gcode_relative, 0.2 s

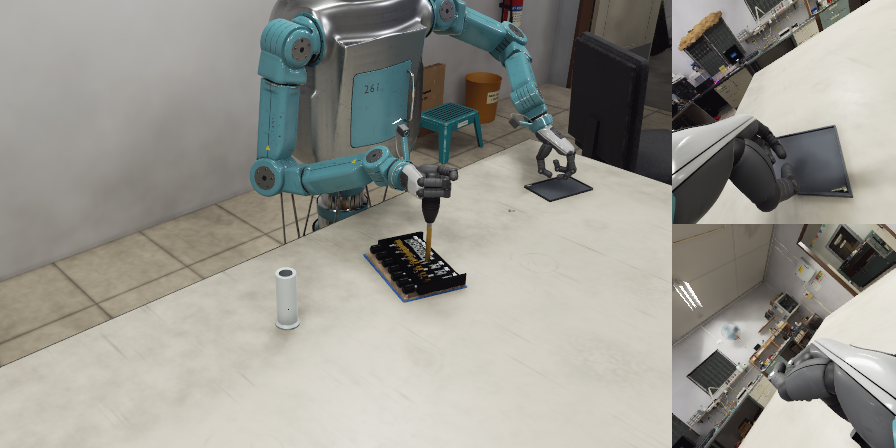R 560 -192 210, 86 50 7, 50 -87 3, 0, tips 36 63 103, 19 34 72, 5 33 71. L 453 330 19, 8 -16 -98, -95 -30 -4, 3, tips 18 -34 107, 18 -60 108, 6 -43 74. Base. Camera 1350 -1232 823, -65 58 -48, 67 75 0

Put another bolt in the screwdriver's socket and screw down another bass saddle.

T1 M100 (index) -0.1 -0.1 0.0
T1 M100 (middle) -0.8 1.0 0.9
T2 G91 G1 X0.0 Y0.0 Z0.0 A0.0 B0.0 C0.0 S2.4
